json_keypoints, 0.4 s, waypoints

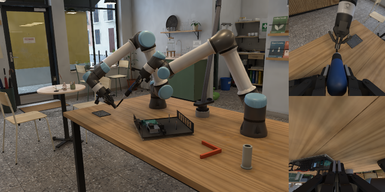R 517 -375 112, -42 50 -76, -76 -65 0, 2. L 418 -261 248, 43 -50 -75, -64 -76 14, 32. Camera 1423 1109 567, -61 -76 -22, -78 63 -3
{"right": {"points": [567.4, -435.3, 203.3, 525.5, -368.5, 112.2, 508.9, -382.4, 112.2]}, "left": {"points": [365.8, -201.0, 337.2, 401.2, -281.1, 251.1, 434.7, -241.5, 243.9]}}

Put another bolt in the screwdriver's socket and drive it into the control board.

{"right": {"points": [566.7, -434.1, 203.2, 523.6, -367.3, 112.8, 508.3, -380.2, 112.8]}, "left": {"points": [366.0, -201.0, 337.4, 411.5, -268.9, 248.9, 424.4, -253.7, 246.1]}}
